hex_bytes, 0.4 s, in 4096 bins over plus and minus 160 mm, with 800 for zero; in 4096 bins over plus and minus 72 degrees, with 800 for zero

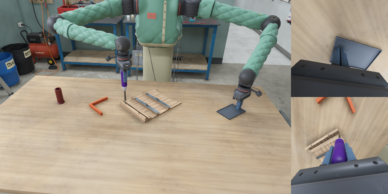R -125 585 1150, -1 100 0, -41 0 91, 33. L 565 745 1082, 0 100 1, -80 0 -60, 2. Base. Camera 760, 0 53 85, 100 0 0

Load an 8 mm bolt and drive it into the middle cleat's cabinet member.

8027F17E2800800800FFF7FF8187947F280480FFFF800800800
